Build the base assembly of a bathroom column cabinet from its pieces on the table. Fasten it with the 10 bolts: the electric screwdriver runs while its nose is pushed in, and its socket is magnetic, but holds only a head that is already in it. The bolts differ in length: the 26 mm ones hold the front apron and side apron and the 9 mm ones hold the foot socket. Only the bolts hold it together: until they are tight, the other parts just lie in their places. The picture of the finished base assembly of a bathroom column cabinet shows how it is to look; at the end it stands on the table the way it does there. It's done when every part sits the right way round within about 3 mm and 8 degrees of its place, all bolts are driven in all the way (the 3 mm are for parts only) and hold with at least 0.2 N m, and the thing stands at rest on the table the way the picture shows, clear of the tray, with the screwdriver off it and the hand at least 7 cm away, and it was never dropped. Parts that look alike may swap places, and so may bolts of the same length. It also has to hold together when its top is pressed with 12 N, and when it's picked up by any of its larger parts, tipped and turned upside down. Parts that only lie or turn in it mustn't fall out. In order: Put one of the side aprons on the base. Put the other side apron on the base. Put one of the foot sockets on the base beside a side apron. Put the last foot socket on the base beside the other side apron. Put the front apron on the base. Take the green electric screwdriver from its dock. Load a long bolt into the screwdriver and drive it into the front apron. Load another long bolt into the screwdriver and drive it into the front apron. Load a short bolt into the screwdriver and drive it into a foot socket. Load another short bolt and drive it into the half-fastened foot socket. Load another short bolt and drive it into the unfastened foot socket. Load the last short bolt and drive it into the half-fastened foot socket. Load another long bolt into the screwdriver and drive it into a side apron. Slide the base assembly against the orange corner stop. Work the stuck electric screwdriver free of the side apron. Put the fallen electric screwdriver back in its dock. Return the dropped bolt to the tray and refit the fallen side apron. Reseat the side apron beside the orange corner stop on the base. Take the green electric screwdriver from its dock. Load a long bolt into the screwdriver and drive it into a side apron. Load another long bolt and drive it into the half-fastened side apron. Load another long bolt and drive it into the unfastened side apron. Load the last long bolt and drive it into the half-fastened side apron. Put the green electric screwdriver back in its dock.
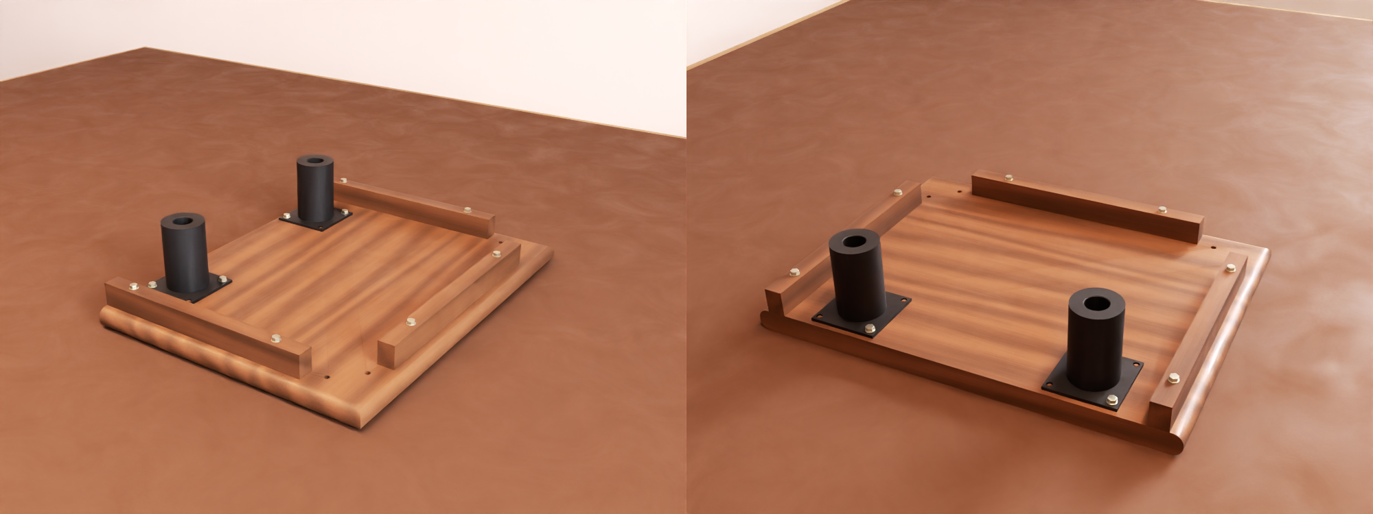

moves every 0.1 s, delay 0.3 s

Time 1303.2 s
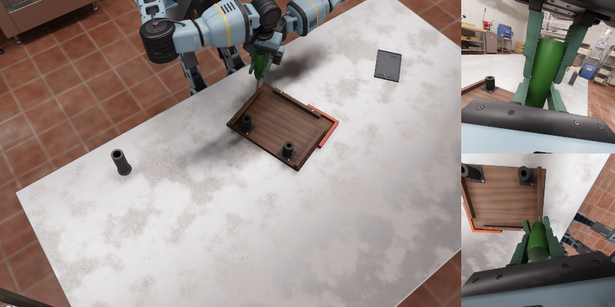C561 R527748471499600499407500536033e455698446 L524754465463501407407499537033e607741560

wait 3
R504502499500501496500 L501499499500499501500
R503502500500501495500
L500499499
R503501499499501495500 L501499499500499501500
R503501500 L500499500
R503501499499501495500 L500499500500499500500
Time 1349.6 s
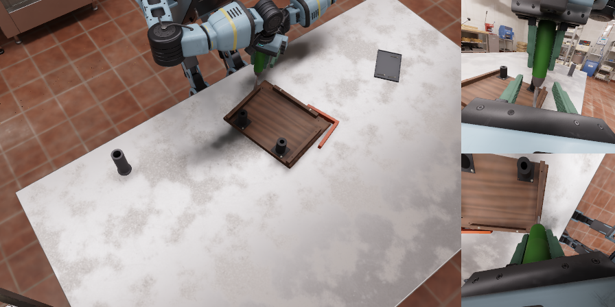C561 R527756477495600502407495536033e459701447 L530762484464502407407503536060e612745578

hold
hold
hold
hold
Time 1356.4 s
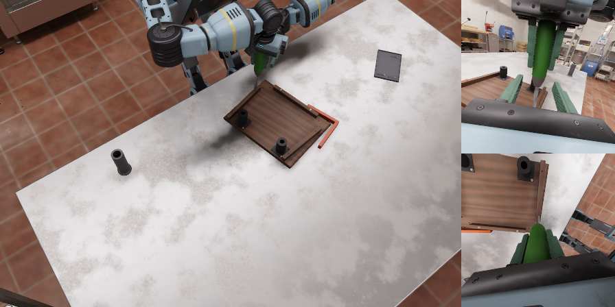C561 R527757477496600503407496536033e458702446 L530762484464502407407503536060e612745578

hold
hold
hold
hold
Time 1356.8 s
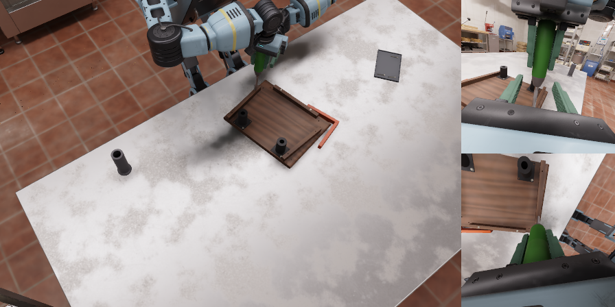C561 R528757477496600503407495536033e459702446 L530762484464502407407503536060e612745578

hold
hold
hold
hold
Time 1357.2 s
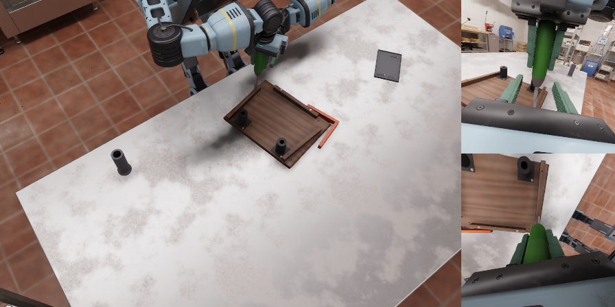C561 R527757477496600503407495536033e459702446 L530762484464502407407503536060e612745578

hold
hold
hold
hold
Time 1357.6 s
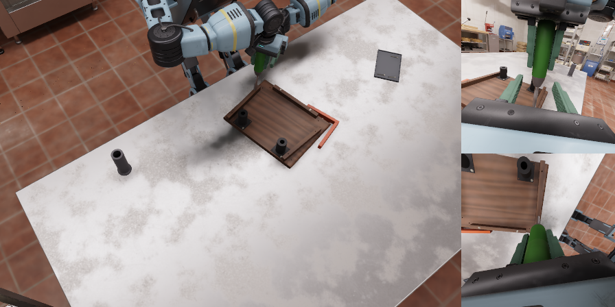C561 R527757477496600502407495536033e459702446 L530762484464502407407503536060e612745578

hold
hold
hold
hold
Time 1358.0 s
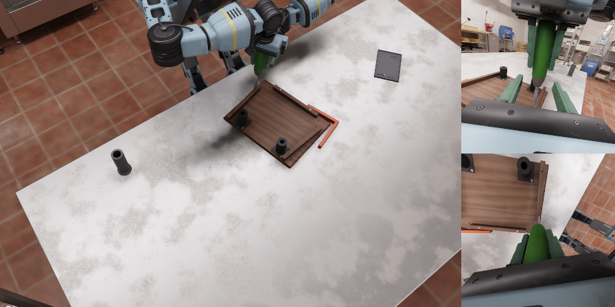C561 R527757477496600502407495536033e459702446 L530762484464502407407503536060e612745578

hold
hold
hold
hold
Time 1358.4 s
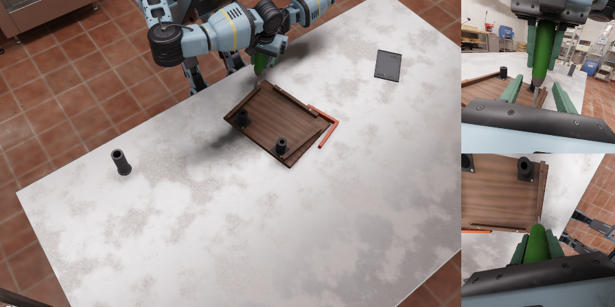C561 R527757477496600502407495536033e459702446 L530762484464502407407503536060e612745578

hold
hold
hold
hold
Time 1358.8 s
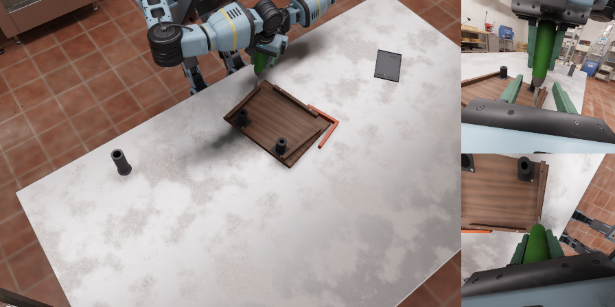C561 R527756477496600502407496536033e458702446 L530762484464502407407503536060e612745578

R500501499498500495500
R501500499
hold
hold
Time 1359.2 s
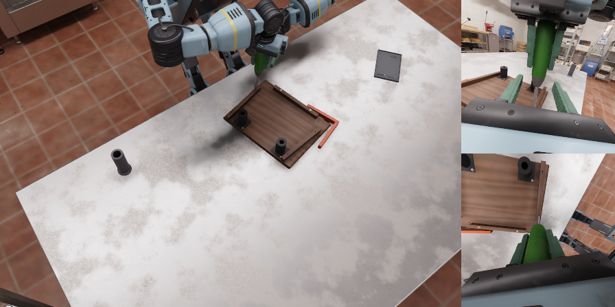C561 R527756477496600502407496536033e458702446 L530762484464502407407503536060e612745578

hold
hold
hold
hold
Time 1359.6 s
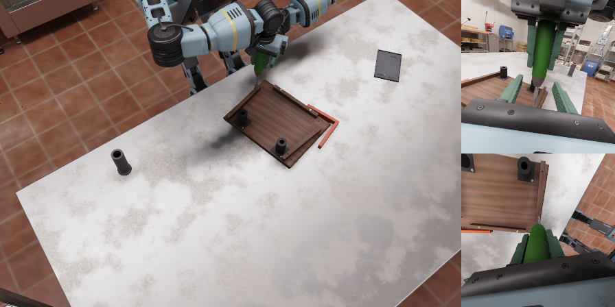C561 R527757477495600503407495536033e459702446 L530762484464502407407503536060e612745578

hold
hold
hold
hold
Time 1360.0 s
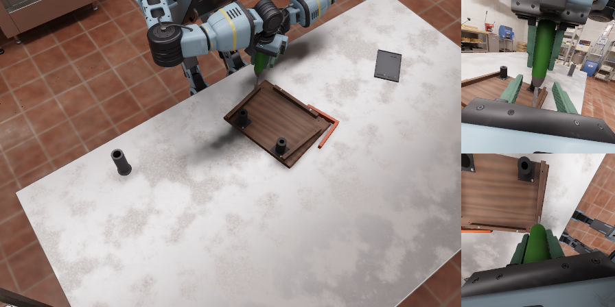C561 R528757477496600503407495536032e459702446 L530762484464502407407503536060e612745578

hold
R501501498
R501500498
hold
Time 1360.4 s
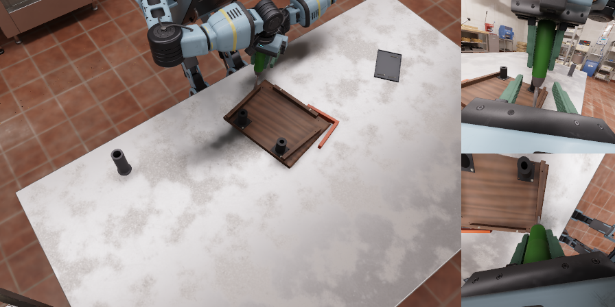C561 R527757477496600503407495536033e458702446 L530762484464502407407503536060e612745578

hold
R503500498
R503500498498501497500
R504500498498500498500
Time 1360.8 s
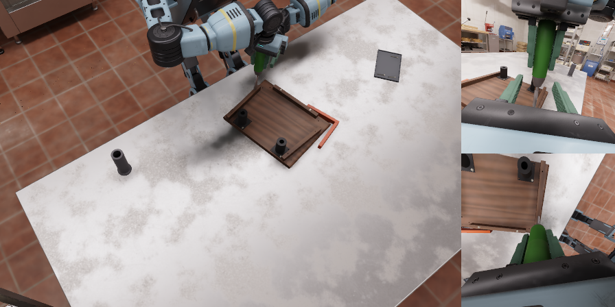C561 R527757477496600503407495536033e458702446 L530762484464502407407503536060e612745578

R504500499498500498500
R504499499498500498500
R504498498498500499500
R502499499497500498500
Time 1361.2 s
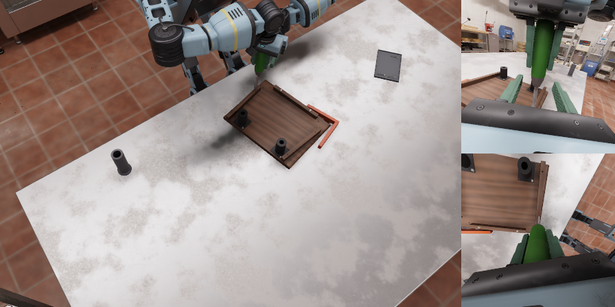C561 R528757477494600503407494536033e460702447 L530762484464502407407503536060e612745578

hold
hold
R501499499
hold
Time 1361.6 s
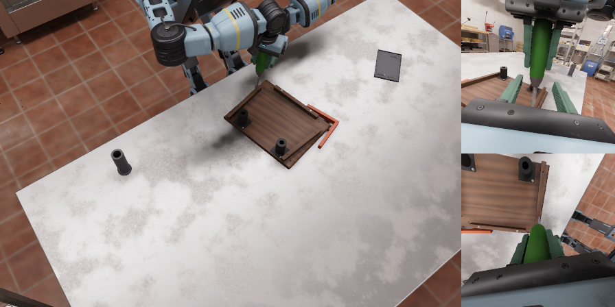C561 R529757477493600503407493536033e461702447 L530762484464502407407503536060e612745578

hold
hold
R501499499497500497500
hold
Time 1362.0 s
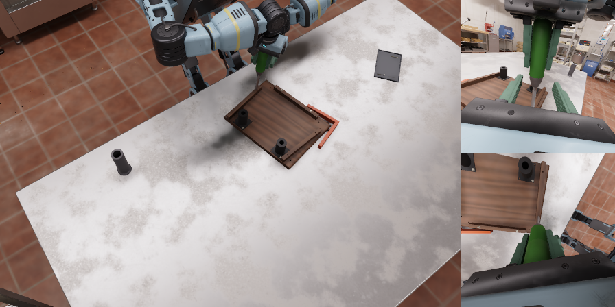C561 R529756477494600503407493536032e461702447 L530762484464502407407503536060e612745578

hold
hold
hold
hold
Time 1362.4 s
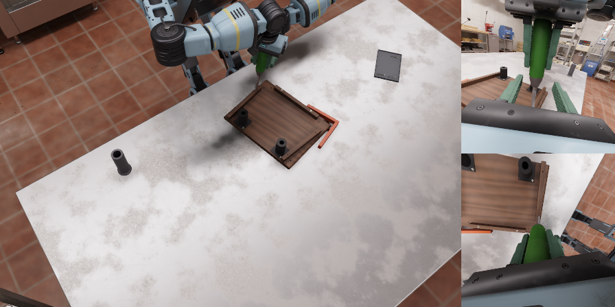C561 R529756477494600502407494536033e461702447 L530762484464502407407503536060e612745578

R500499499497500497500
hold
hold
hold
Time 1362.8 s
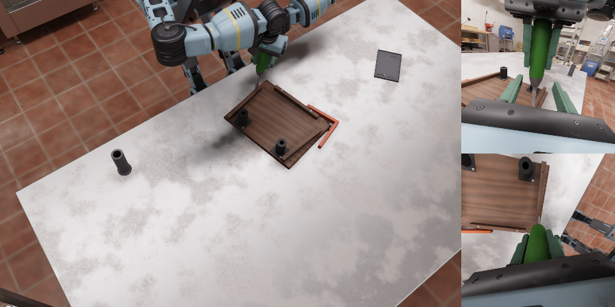C561 R529756477494600503407493536033e461702447 L530762484464502407407503536060e612745578

R502500498
hold
hold
hold
